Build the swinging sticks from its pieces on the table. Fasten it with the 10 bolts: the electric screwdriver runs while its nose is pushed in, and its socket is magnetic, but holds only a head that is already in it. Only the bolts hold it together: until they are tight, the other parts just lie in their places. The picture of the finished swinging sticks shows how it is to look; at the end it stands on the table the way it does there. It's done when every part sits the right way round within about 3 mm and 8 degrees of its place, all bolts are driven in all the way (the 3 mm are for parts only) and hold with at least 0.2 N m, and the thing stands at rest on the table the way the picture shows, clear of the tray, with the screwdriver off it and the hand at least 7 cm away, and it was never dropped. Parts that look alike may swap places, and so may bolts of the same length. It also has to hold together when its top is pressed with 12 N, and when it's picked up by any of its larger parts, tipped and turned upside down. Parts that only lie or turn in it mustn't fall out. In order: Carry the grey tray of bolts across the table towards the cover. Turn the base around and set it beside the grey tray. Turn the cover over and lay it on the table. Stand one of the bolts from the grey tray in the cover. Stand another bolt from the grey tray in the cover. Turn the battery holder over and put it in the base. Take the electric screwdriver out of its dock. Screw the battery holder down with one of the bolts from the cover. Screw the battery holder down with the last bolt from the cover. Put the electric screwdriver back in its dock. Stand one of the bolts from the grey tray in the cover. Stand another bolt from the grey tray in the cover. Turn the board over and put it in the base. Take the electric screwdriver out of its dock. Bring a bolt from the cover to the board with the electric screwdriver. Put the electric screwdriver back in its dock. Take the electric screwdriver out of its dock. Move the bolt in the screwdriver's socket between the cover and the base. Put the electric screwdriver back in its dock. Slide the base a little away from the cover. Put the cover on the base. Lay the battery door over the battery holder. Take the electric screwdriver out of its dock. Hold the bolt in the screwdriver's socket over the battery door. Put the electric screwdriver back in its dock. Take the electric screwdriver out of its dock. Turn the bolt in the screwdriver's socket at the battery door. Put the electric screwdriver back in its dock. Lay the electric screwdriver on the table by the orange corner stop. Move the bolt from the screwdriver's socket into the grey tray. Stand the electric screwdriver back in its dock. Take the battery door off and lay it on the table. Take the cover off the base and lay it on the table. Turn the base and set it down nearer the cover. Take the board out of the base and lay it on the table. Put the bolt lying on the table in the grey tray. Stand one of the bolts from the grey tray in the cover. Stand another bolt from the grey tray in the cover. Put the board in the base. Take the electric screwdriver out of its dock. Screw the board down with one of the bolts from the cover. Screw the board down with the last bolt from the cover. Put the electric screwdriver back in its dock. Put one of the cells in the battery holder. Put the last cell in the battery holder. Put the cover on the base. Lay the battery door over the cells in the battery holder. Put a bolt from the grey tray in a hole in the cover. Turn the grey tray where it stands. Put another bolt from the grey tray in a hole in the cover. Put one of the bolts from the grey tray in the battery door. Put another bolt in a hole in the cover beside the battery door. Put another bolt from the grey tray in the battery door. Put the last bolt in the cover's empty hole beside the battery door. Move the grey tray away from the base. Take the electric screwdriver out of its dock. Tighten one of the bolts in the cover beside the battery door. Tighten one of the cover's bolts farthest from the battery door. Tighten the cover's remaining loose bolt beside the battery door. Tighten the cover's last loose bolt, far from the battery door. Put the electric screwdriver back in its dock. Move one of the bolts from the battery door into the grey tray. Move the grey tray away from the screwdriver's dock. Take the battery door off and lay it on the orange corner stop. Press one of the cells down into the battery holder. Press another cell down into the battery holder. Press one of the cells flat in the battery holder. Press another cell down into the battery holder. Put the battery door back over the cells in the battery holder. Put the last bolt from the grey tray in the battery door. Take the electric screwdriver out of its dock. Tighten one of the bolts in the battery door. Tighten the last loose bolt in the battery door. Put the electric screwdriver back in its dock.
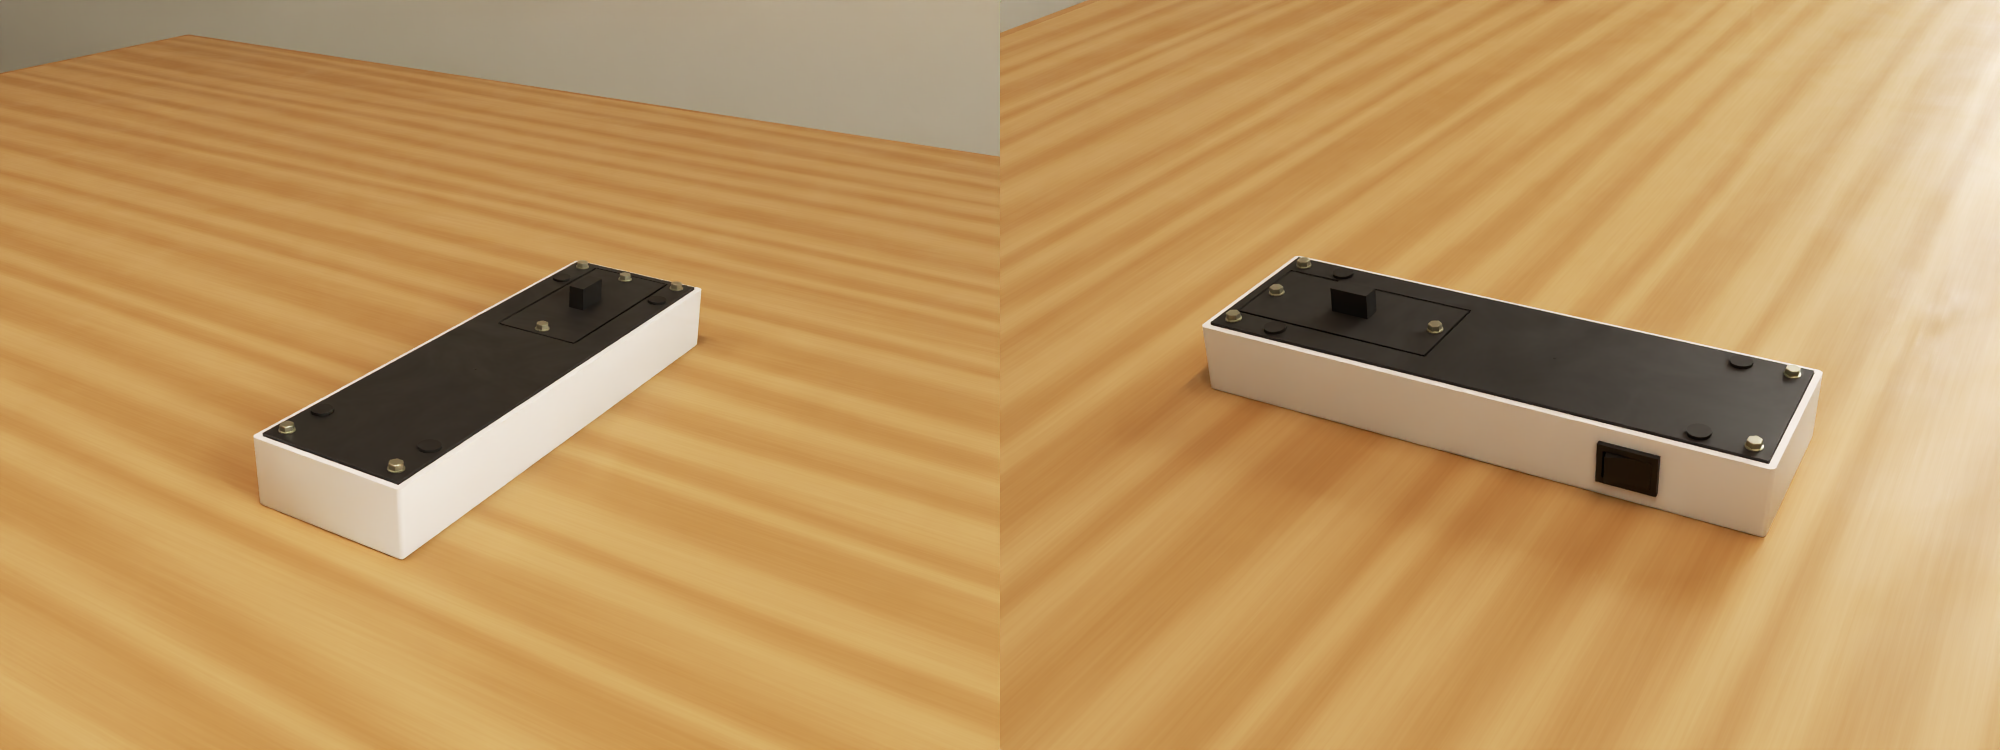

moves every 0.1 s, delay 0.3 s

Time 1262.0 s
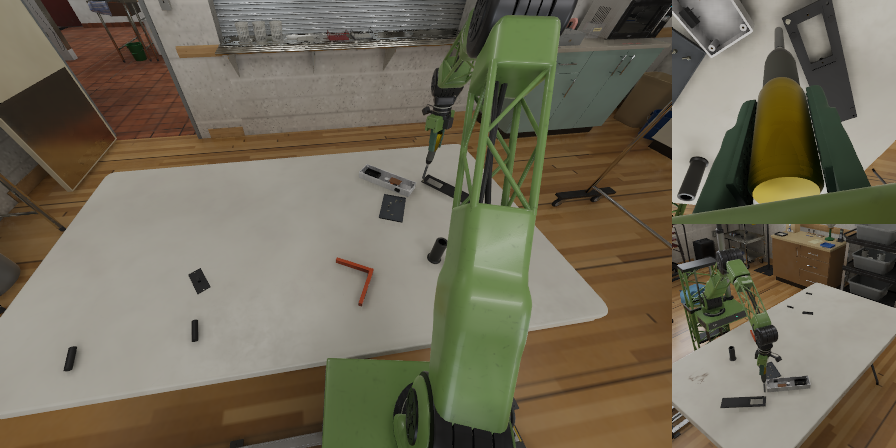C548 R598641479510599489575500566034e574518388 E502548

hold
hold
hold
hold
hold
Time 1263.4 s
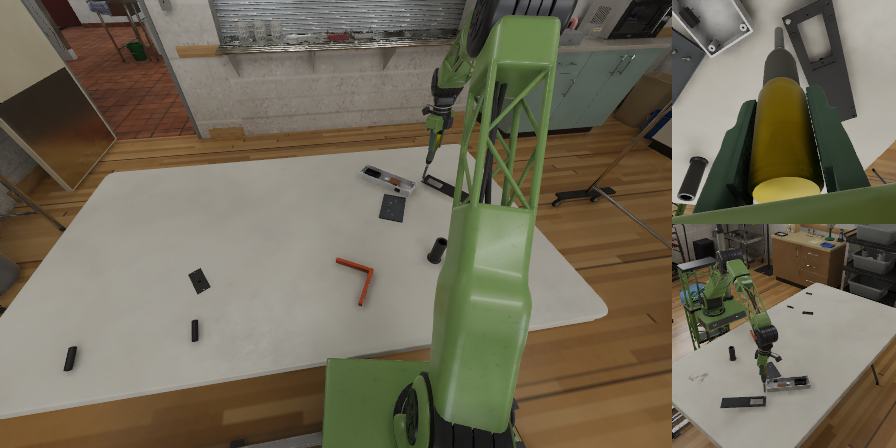C548 R598641479510599489575500566034e574518388 E502548

hold
hold
hold
hold
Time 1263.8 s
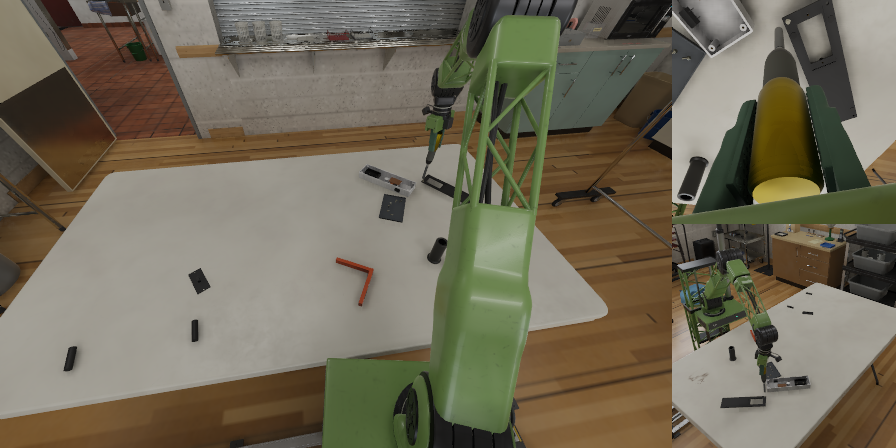C548 R598641479510599489575500566034e574518388 E502548

hold
hold
hold
hold
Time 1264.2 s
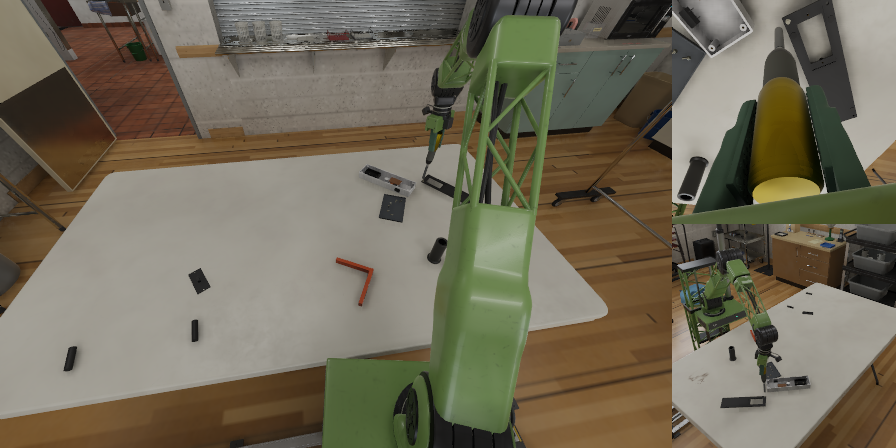C548 R598641479510599489575500566034e574518388 E502548

hold
R500500500
R504504503
R509509506
R508510506
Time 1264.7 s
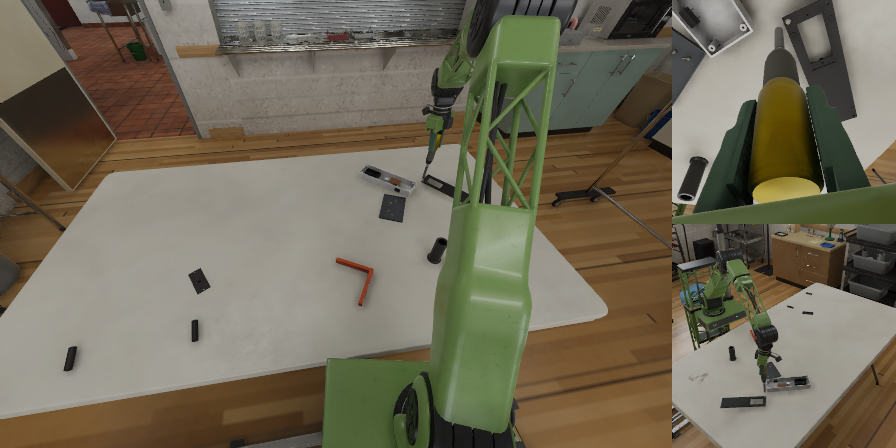C548 R598641479510599489575500566034e574518388 E502548

R503507504
R501504503
hold
hold
